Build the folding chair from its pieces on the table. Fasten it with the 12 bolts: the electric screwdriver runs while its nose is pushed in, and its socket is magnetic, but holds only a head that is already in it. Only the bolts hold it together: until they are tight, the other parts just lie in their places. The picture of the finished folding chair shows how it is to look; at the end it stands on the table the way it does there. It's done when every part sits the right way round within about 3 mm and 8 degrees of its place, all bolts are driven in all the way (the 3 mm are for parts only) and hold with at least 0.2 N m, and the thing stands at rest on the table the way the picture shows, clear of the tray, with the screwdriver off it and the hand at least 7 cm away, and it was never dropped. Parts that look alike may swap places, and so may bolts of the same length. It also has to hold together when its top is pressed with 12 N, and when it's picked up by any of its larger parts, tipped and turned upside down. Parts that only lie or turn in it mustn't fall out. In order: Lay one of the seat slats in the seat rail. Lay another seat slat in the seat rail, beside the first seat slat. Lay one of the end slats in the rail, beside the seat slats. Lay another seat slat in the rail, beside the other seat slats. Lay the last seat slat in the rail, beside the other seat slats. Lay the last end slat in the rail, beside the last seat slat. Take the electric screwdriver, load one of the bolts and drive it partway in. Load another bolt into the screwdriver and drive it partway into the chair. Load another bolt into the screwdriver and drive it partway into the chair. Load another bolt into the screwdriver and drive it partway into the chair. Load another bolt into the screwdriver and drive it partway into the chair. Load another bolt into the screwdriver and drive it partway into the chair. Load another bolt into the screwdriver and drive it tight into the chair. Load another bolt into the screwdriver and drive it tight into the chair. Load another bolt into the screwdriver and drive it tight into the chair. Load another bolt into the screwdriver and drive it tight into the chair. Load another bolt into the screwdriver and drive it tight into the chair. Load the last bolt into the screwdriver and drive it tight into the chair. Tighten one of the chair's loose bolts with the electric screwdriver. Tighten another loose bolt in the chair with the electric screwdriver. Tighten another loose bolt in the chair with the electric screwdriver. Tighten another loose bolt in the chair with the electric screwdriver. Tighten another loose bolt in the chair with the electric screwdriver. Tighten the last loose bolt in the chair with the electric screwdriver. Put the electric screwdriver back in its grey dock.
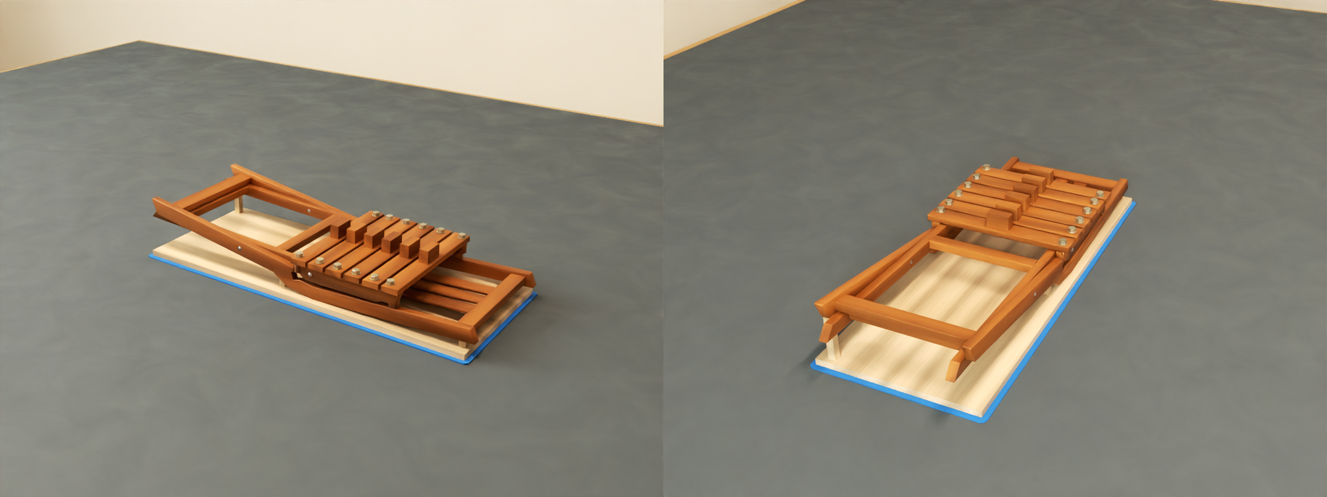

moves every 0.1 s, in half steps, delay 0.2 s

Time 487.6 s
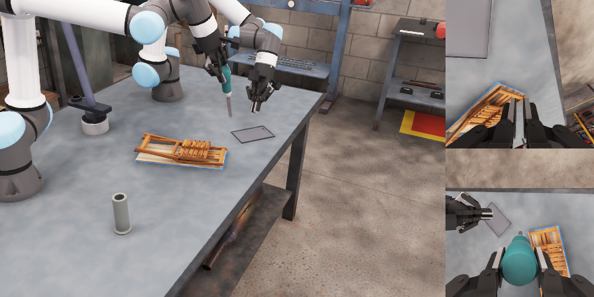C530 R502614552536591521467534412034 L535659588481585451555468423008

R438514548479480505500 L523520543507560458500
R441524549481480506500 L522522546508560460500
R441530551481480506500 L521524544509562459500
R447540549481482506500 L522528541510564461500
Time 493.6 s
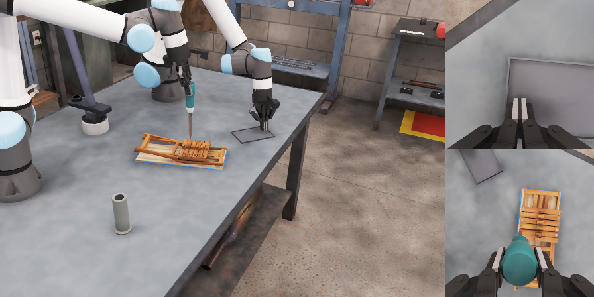C530 R476636575525597501496502400034 L548691614510598482412500452001

hold
hold
hold
hold
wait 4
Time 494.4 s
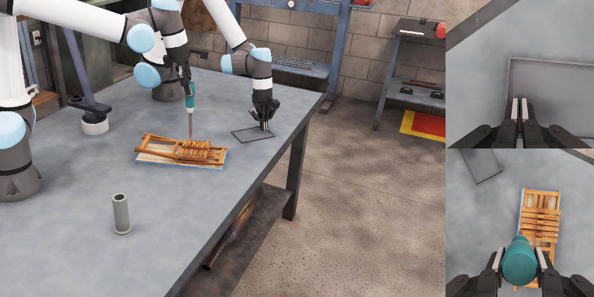C530 R476636575525597501496502400034 L548691614510598482412500452002

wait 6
R500500500
R499508498
R499516498
R499512498
hold
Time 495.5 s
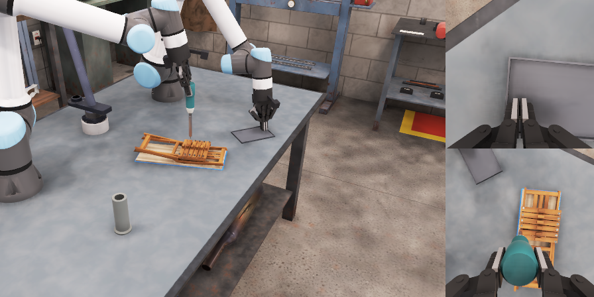C530 R475637575525597501496502400034 L548691614510598482412500452002

hold
hold
hold
hold
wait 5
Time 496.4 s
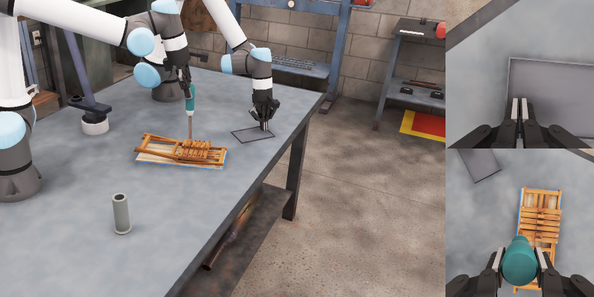C530 R475639574525597501496502400034 L548691614510598482412500452002

R503498501
R504498501
hold
hold
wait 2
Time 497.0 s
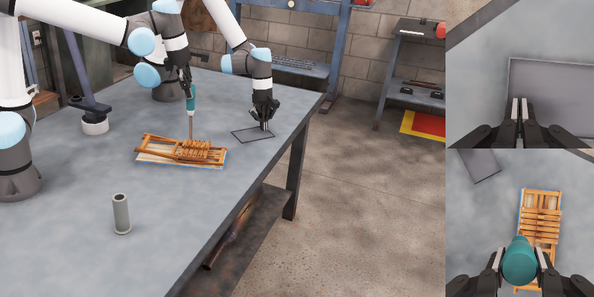C530 R476639575525597501496502400034 L548691614510598482412500452002

hold
hold
hold
hold
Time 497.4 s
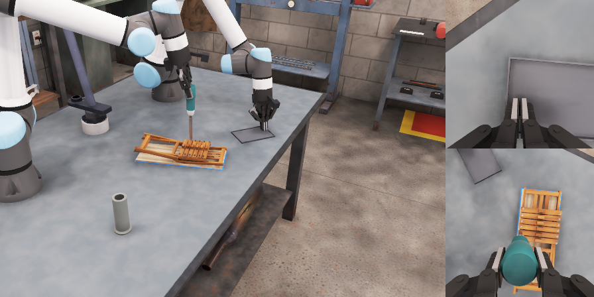C530 R476639575525597501496502400034 L548691614510598482412500452002

hold
R500500500
R500504500
R500508500
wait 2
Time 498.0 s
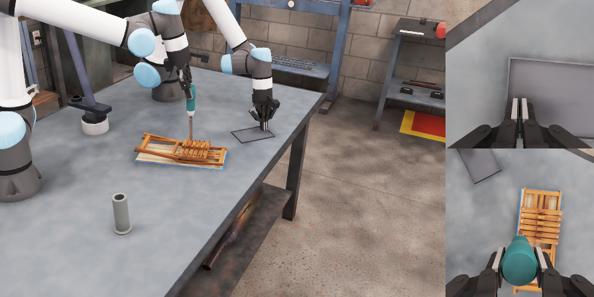C530 R476640575525597501496502400034 L548691614510598482412500452002

hold
hold
hold
hold
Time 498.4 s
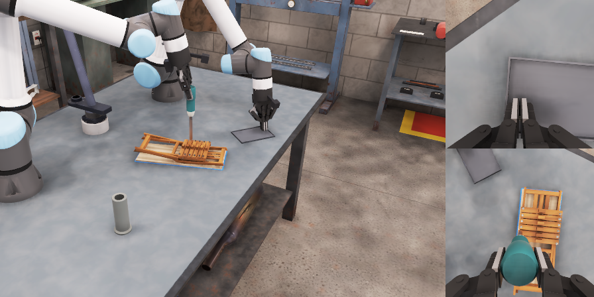C530 R476640575525597501496502400034 L548691614510598482412500452002

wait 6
R500498500
R500494500
R500490500
hold
hold
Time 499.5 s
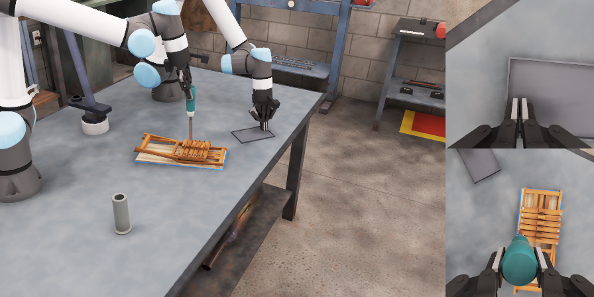C530 R476640575525597501496502400034 L548691614510598482412500452002

hold
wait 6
R500500500
R499504498
R499508498
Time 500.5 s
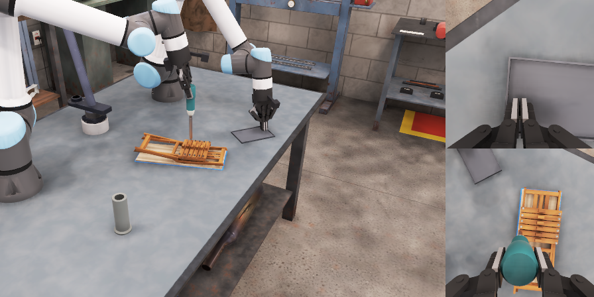C530 R476639575525597501496502400034 L548691614510598482412500452002

R500506500
hold
hold
hold
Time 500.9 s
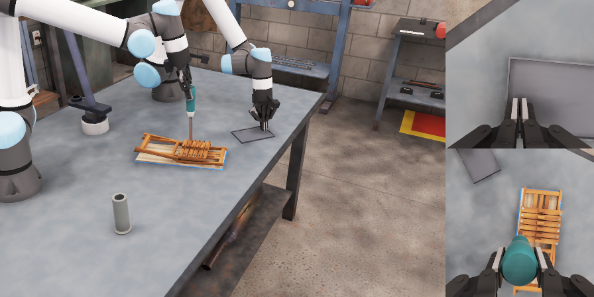C530 R476640574525597501496502400034 L548691614510598482412500452002

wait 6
L497502499
R500504500 L498496501
R500506500 L498486501
R500510500 L499472498501500502500
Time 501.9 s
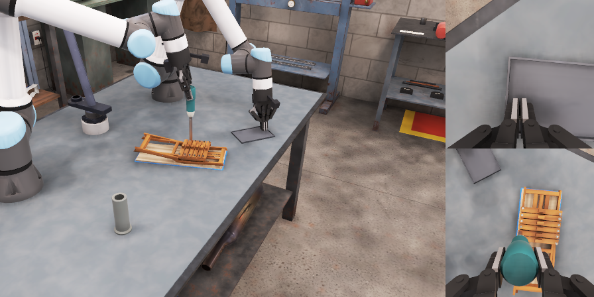C530 R476640574525597501496502400034 L548691614510598482412500452002

R498510501 L498460494499496504500
L495450485499488511500
R500508500 L492446475502480518500
L486450465504472526500
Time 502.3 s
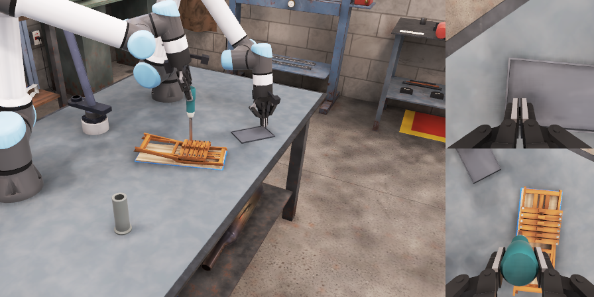C530 R476641574525597500496502400034 L547685613509598481413499451002

L483452455504466530500
L478458448507464534500
L477464444510464535500
L477468442509464533500
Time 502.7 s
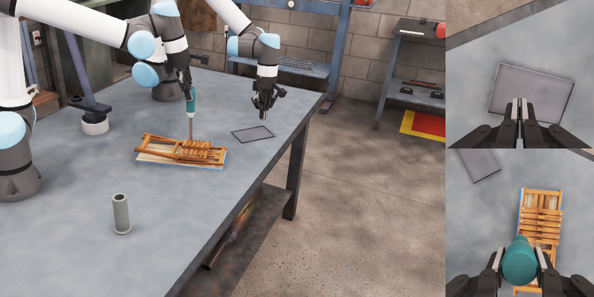C530 R476641574525597500496502400034 L545674606496599484426486435002

L476470441511464532500
L475472439515464533500
R500508500 L473476439518464534500
L474482441517464532500
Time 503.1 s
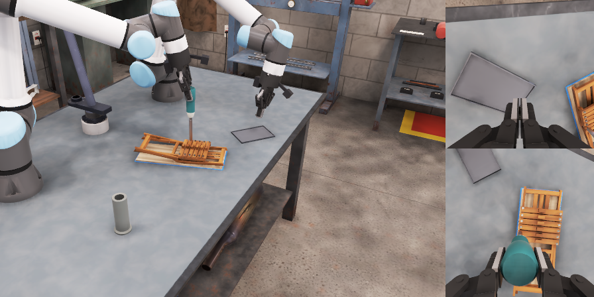C530 R476641574525597500496502400034 L539667594476596488451477416002

L473488439522464533500
R500508500 L475496443523466532500
L477506451523468530500
L480516460522472527500
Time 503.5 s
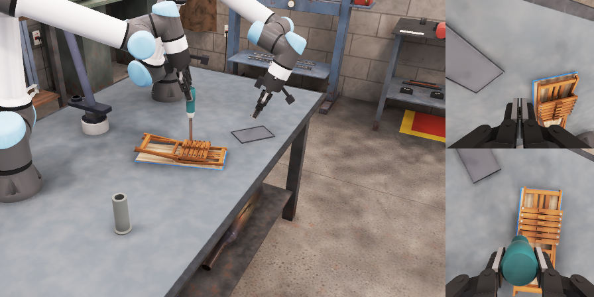C530 R476641574525597500496502400034 L534662581457590493481483403002

R500508500 L484526472517478520500
L490532482511486513500
R500508500 L497530491504492507500
R500508500 L499522496503498503500
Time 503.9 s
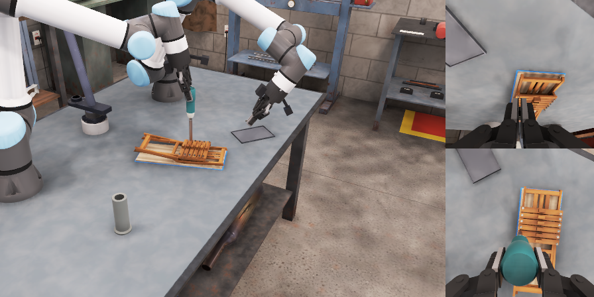C530 R476641575525597500496501400034 L529665572442582496503497400002

L499512498
R500508500 L500506500
hold
R500508500
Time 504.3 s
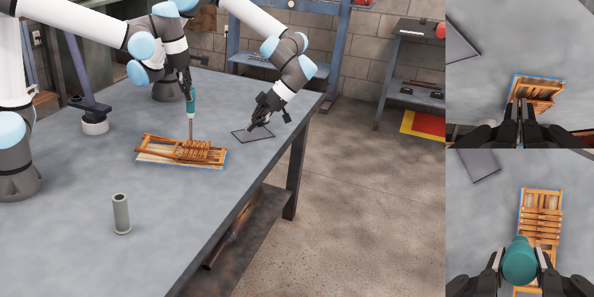C530 R476641574525597500496502400034 L528670571439580497506501400002

hold
R502508499
hold
R500508500
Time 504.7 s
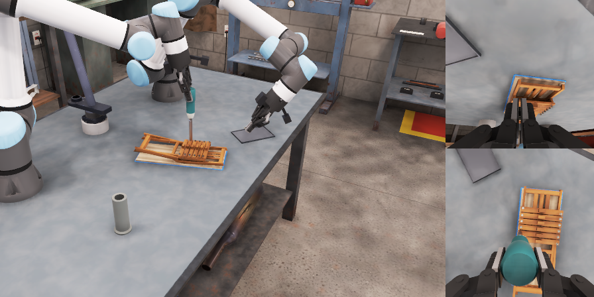C530 R476642574525597500496502400034 L529670571440580497506501400002

hold
hold
R500508500
hold
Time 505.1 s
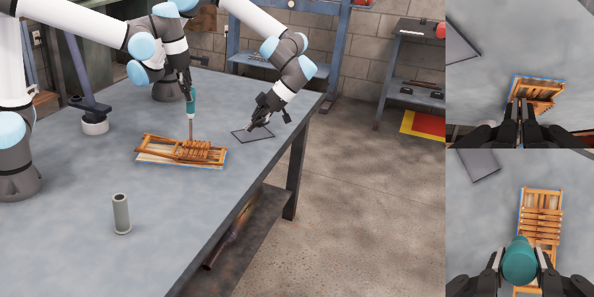C530 R476642574525597500496502400034 L529670571440580497506501400002

hold
hold
hold
R500508500
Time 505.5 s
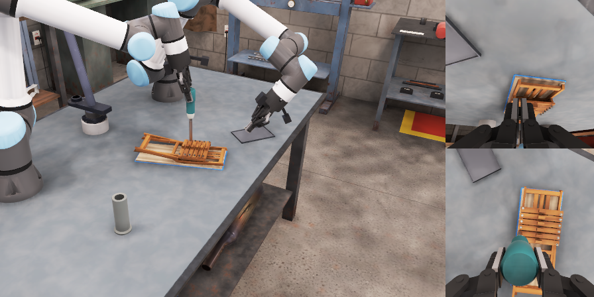C530 R476642575525597500497501400034 L529670571440580497506501400002

hold
hold
R500506500
R500500500
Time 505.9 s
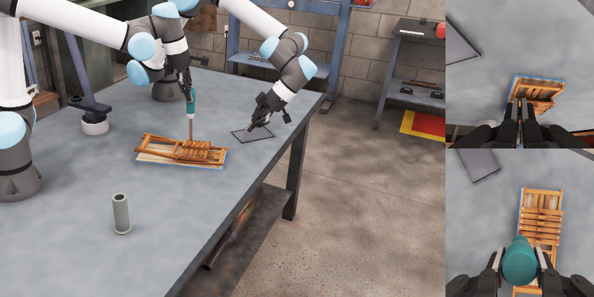C530 R476642574525597500496501400034 L529670571440580497506501400002

R496496499501500497500
R481500500503500489500
R466502499501500478500
R454506496503500470500
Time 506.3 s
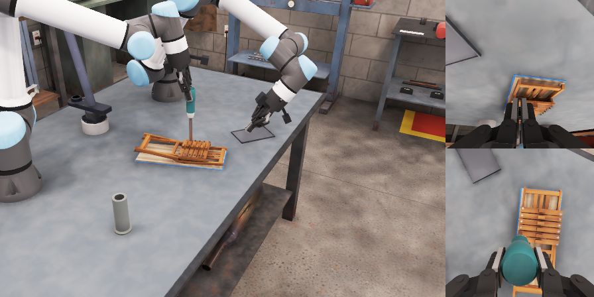C530 R476641574526597501496502400034 L529670571440580497506501400002

R448512496504500467500
R447518499501500466500
R449520500503500470500
R458520499503500476500
